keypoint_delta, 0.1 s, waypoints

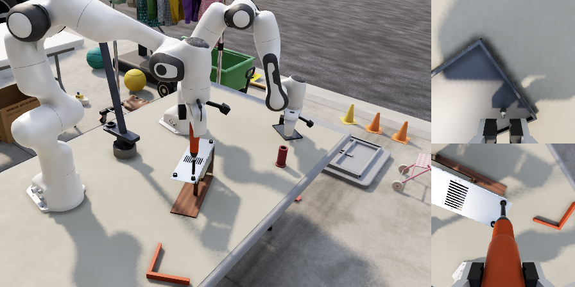R -26 646 1116, 2 100 0, 20 0 -98, 35. L 414 983 1711, 0 100 0, -24 0 -97, 11. Camera 1012, 3 53 85, 100 -6 0

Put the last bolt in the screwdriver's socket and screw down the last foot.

R500500499507500468493500535 L499504501501499499502499499
